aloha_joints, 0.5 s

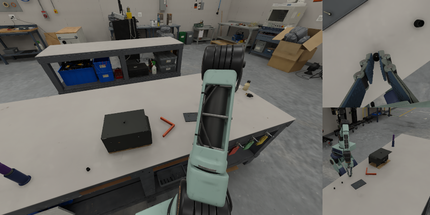R joints 31 40 -11 100 11 40 -19, 418 -327 47, 0 0 -100, -49 -87 0, 14. Torso joints 305. Base. Camera 0 107 691, 72 -25 -65, -32 -95 0
[0.549, 0.705, -0.199, 1.751, 0.197, 0.705, -0.340, 0.10, 0.305, 0.000, 0.000, 0.000]

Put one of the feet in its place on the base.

[0.422, 0.491, -0.119, 1.894, 0.082, 0.762, -0.470, 0.00, 0.305, 0.000, 0.000, 0.000]
